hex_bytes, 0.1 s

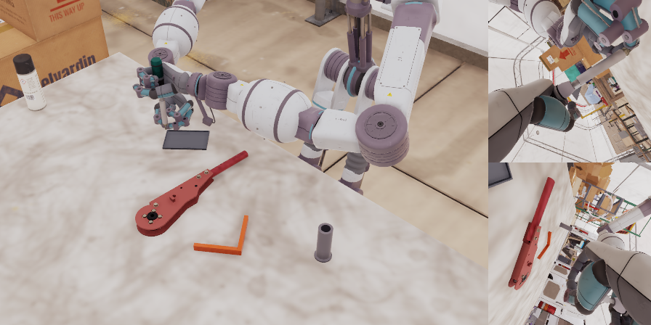R -259 1018 1317, -37 19 -91, 93 0 -38, 0, tips 25 49 133, 28 67 135, 9 56 79. L -329 852 1289, -96 -3 -29, 29 6 -96, 0, tips 47 -77 128, 30 -52 80, 8 -50 80. Base. Camera 1970, -2 66 75, 100 3 0

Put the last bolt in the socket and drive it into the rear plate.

800800800800800800FEE8008008008008008008008008008138097F6800800800FFF800800800800800800800800800800800800
